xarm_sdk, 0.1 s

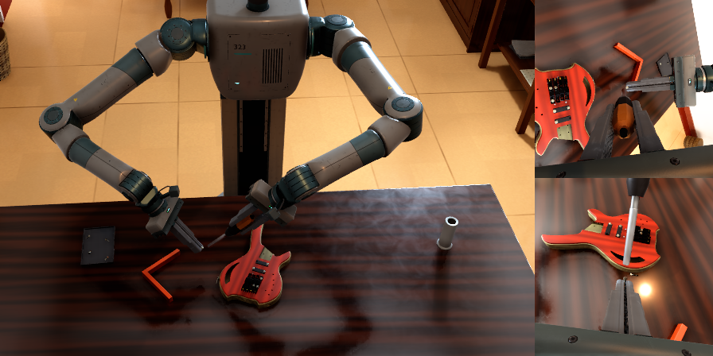R 572 -206 101, 20 59 -78, 94 -35 -2, 2. L 613 -84 232, -20 -58 -79, -25 -75 62, 27. Base. Camera 1805 -134 1547, -72 7 -69, 8 100 3
right.set_servo_cartesian([571.8, -205.7, 101.3, -178.5, -38.4, 68.8])
right.set_gripper_position(11)
left.set_servo_cartesian([612.5, -84.0, 231.7, 142.0, 0.0, -18.8])
left.set_gripper_position(181)
base.move(0.0, 0.0, 0.0)

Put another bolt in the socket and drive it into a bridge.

right.set_servo_cartesian([575.8, -195.2, 102.9, -179.5, -39.9, 70.3])
right.set_gripper_position(0)
left.set_servo_cartesian([612.0, -86.3, 229.6, 141.8, -0.4, -18.8])
left.set_gripper_position(0)
base.move(0.0, -0.1, 0.0)
